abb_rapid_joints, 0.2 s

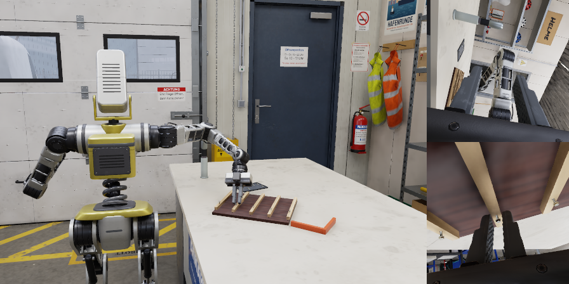R joints 88 43 110 116 -115 -49 69, -118 -500 801, -58 24 -78, -50 -86 10, 13. L joints 22 29 -10 111 -65 71 36, 399 73 971, 0 -100 0, 0 0 100, 40. Torso joints 307. Base. Camera -1454 -123 1301, 96 -20 -17, -20 -98 0
T_ROB_R: MoveAbsJ [88.1,42.9,109.9,115.7,-114.7,-48.7,69.3], vmax, fine, tool0;
T_ROB_R: g_MoveTo 12.9;
T_ROB_L: MoveAbsJ [22.0,29.5,-10.5,110.7,-64.9,71.3,35.8], vmax, fine, tool0;
T_ROB_L: g_MoveTo 40.0;
Set_torso [306.8];
Set_base [0.0,0.0,0.0];

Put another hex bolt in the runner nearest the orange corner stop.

T_ROB_R: MoveAbsJ [88.4,42.7,108.9,116.0,-115.0,-49.3,68.9], vmax, fine, tool0;
T_ROB_L: MoveAbsJ [22.0,29.5,-10.5,110.7,-64.9,71.3,35.9], vmax, fine, tool0;
